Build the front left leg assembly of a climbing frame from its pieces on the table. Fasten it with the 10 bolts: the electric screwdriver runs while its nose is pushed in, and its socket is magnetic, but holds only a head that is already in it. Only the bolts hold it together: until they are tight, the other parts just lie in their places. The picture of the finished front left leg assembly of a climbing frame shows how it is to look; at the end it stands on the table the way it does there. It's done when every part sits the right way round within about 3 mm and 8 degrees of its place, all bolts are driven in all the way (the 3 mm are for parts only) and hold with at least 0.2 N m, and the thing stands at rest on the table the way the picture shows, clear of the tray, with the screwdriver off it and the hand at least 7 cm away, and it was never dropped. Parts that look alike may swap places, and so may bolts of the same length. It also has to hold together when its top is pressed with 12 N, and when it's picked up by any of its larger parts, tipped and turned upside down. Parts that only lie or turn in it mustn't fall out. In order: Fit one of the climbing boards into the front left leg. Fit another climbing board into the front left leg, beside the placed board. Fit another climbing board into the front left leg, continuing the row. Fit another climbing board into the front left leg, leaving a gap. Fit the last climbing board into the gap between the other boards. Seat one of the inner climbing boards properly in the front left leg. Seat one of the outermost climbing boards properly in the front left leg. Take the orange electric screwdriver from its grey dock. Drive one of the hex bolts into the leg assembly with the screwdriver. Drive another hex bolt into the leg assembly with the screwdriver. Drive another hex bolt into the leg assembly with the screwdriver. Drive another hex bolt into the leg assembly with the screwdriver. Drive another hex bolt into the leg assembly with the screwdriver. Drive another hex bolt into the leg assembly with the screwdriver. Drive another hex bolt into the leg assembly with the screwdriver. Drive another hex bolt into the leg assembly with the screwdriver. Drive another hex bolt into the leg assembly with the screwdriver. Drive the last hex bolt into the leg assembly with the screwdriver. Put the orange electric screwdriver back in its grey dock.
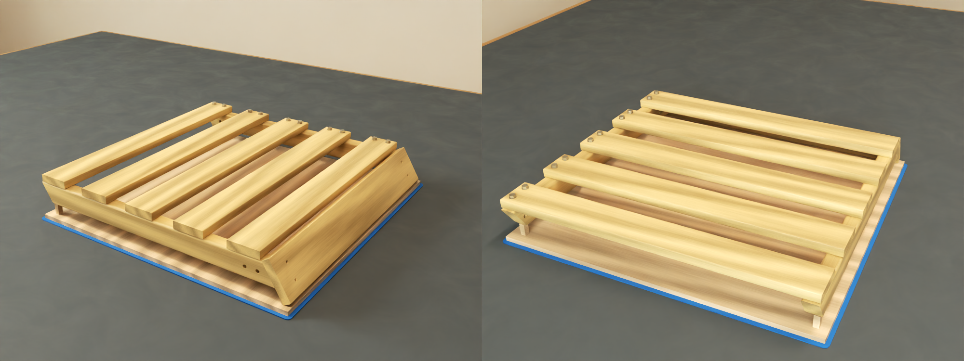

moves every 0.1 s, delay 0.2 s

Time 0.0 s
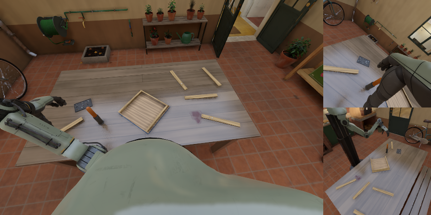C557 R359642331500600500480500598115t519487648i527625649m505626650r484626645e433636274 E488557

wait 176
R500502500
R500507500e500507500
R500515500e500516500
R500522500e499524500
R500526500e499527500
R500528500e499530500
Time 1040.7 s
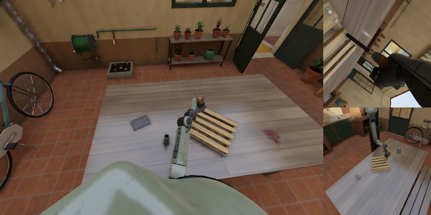C550 R583660394596504526473505596000t544576623i527549577m507548577r486545571e518665266 E550550

R500501498
R501501499i501508494r501502497
hold
R501502501
R501503500
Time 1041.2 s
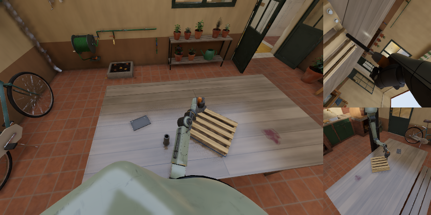C550 R583660394596504526473505596000t544576623i527549577m507548577r487545570e518665265 E550550

R501504500
R501505500m501507496
R501505500r499501498
hold
Rm500507496
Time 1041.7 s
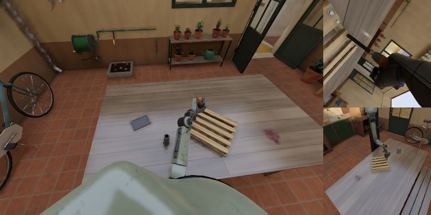C550 R583661394596505526473505596000t544576623i527549577m507548577r487545571e518665266 E550550

hold
hold
hold
hold
hold
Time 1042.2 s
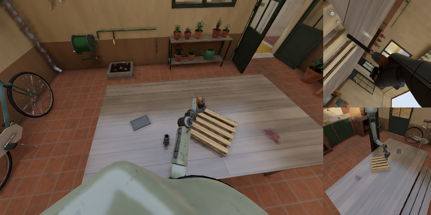C550 R583661394596505527473505596000t544576623i527549577m507548577r486545571e518665266 E550550

Ri501507493
R501504500m499507496r501501498
hold
hold
hold
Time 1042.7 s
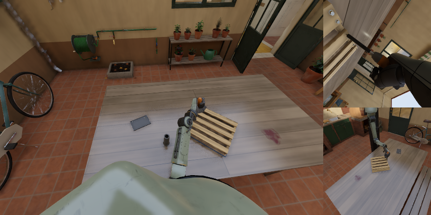C550 R583661394596505527473505596000t544576623i527549577m507548577r487545571e518665266 E550550

hold
R500504499m500507496
hold
R500504500
Rr499501497
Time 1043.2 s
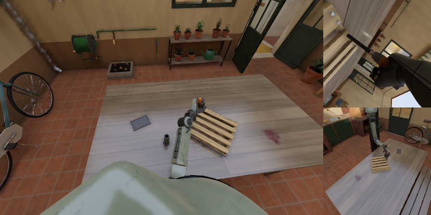C550 R583661394596505527473504596000t544576623i527549577m507548577r487545571e518665266 E550550

R501504500
hold
hold
hold
Rm501507496
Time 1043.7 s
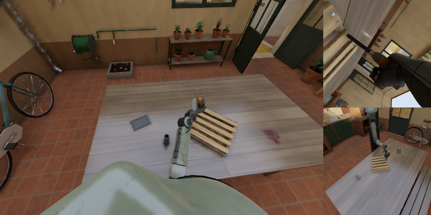C550 R583661394596505527473504596000t544576623i527549577m507548577r486545571e518665266 E550550

R500504500
Ri500508493
hold
Rm500507496r501502497
hold
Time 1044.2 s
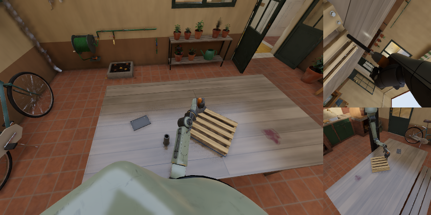C550 R583661394596505527473505596000t544576623i527549577m507548577r486545571e518665266 E550550

R500504499
hold
hold
hold
R500504500
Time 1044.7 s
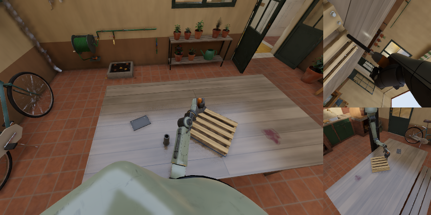C550 R583662394596505527473504596000t544576623i527549577m507548577r487545571e518665266 E550550

Ri501507494m499507496r499501498
R501504500
hold
R501504500
hold
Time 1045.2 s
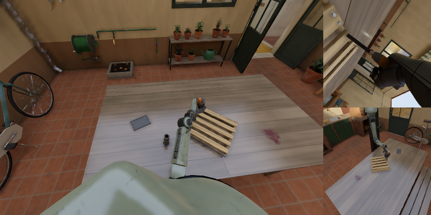C550 R583662394596505527473504596000t544576623i527549577m507548577r486545571e518665266 E550550

hold
R500504499
Rm501507496
R501504499r501501497
Ri502507493
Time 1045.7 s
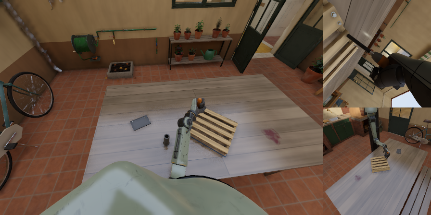C550 R583662394596505527473504596000t544576623i527549577m507548577r486545571e518665266 E550550

hold
hold
R501504500
hold
Ri500508494
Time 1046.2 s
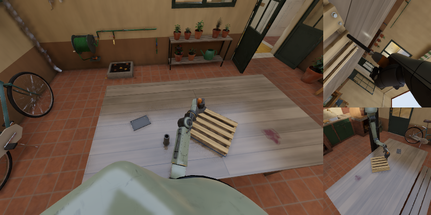C550 R583662394596505527473504596000t544576623i528549577m507548577r487545571e518665265 E550550

R501504499
Rr499501497
Rm499507495
Ri501507493
hold
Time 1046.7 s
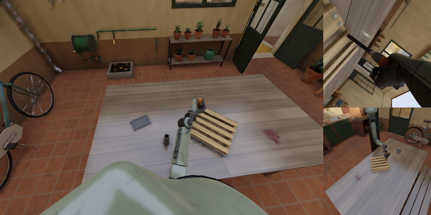C550 R583662394596505527473504596000t544576623i527549578m507548577r487545571e518665265 E550550

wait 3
Rm500507496
hold
Rr501502498
hold
hold
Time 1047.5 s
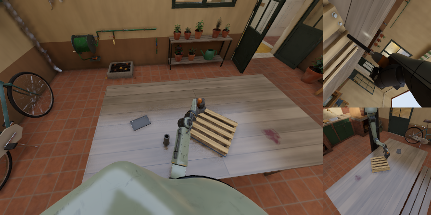C550 R583662394596505527473504596000t544576623i527549577m507548577r486545571e518665265 E550550

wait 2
Rm501507496
hold
Rr499501497
R500502500
R499500499
R498498499
R498497500m500507496
R498494500
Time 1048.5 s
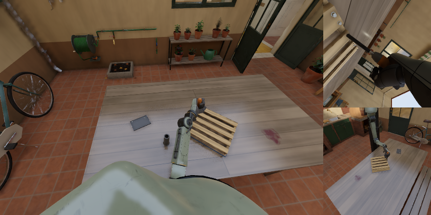C550 R583662394596505527473504596000t544576623i527549577m508548577r486545571e517665265 E550550

R499490500
R499488499m499507496
R500492498
Rr500502498
hold
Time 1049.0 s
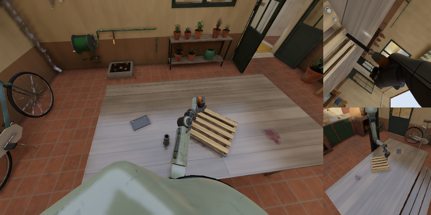C550 R582658393596503526474505596000t544576623i527549577m507548577r486545570e517665265 E550550

hold
R499499500
hold
Ri500508493
hold
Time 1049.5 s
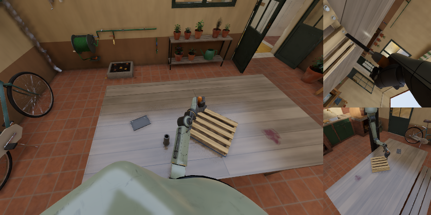C550 R582657393596503526474505596000t544576623i527549577m507548577r487545571e517665265 E550550

hold
hold
Rm500507495
hold
hold
hold
hold
Rr501501497
hold
Ri501507493
hold
Rm500507496
Rr499501498
hold
hold
hold
hold
hold
Rr500502498
hold
hold
hold
hold
hold
hold
hold
hold
hold
Rr500501497
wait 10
Rr500502498
hold
hold
R499498500
R498496500
R492494501500498501500
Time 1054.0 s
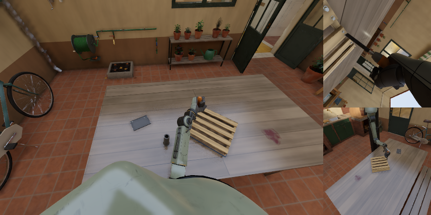C550 R582658393596503526474505596000t544576623i527549577m507548577r487545571e517665265 E550550

R484493501500496501500
R472494502500494501500
R461496503500492501500
R453498504500491500500r500502497
R451499505500490500500
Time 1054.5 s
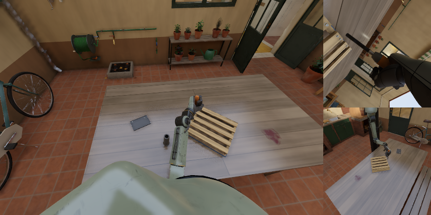C550 R572655395594504533467505594000t544576623i527549577m507548577r487545571e515666262 E550550

R450500505499490501500
R450500505500490501500
R450501504500490501500
R450501504500490501500
R450500504500489501500
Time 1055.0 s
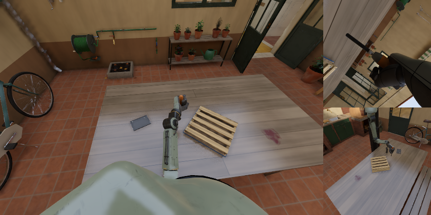C550 R547655397588504548452505587000t544576623i527549577m507548577r487545571e512666258 E550550

R451501504500489501500
R452503503499490501500
R452505503499490501500
R453505503500490501500r499501497
R453504503500490501500
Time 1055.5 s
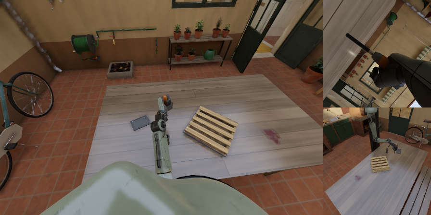C550 R517656400576504565435505575000t544576623i527549577m507548577r487545571e508667256 E550550

R452504502500490501500
R451505502499490501500
R452506503499490501500
R452506503499490501500
R452507503499490501500r500502498
